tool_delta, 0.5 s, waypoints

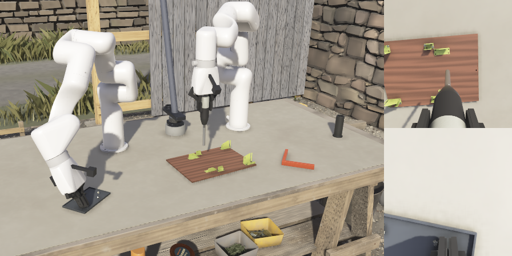R -368 733 1213, 42 90 -10, -23 0 -97, 2. L 53 484 1509, 0 100 -1, -91 -1 -42, 34. Camera 765, 0 36 93, 100 -1 0

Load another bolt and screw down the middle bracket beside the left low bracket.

R521495479502501507498 L500500499500500500486
